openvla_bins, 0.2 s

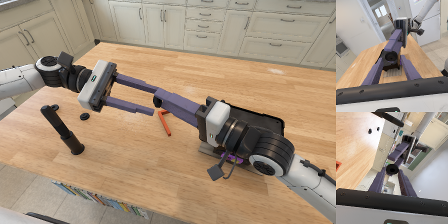R -12 -32 417, -78 -42 47, -23 -50 -83, 39. L -41 -30 428, 96 28 8, -21 86 -46, 56. Base. Head 15 47. Camera 547, 0 -68 -73

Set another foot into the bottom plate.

141 128 125 128 129 127 0 114 127 134 128 127 129 111 128 128 128 128 128
